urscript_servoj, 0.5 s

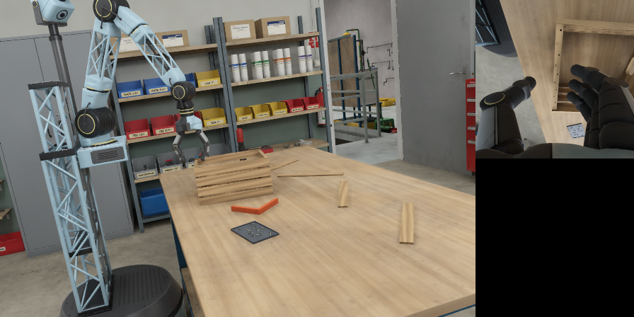R joints 32 18 -2 132 1 30 -25, 449 -258 952, 0 0 -100, 99 -17 0, 63, tips 0 -49 176, 30 38 178, 0 38 178, -30 38 178. Torso joints 505. Base. Camera 242 -1870 1250, 24 95 -20, 95 -27 -13
servoj([0.5609, 0.3199, -0.0267, 2.2953, 0.0165, 0.5261, -0.4293])
rq_move(149)
set_thumb([0.000, -0.049, 0.176])
set_index([0.030, 0.038, 0.178])
set_middle([0.000, 0.038, 0.178])
set_ring([-0.030, 0.038, 0.178])
set_torso([0.505])
set_base([0.000, 0.000, 0.0000])

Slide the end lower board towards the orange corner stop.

rq_move(200)
set_thumb([0.000, -0.027, 0.172])
set_index([0.030, 0.027, 0.176])
set_middle([0.000, 0.027, 0.176])
set_ring([-0.030, 0.027, 0.176])
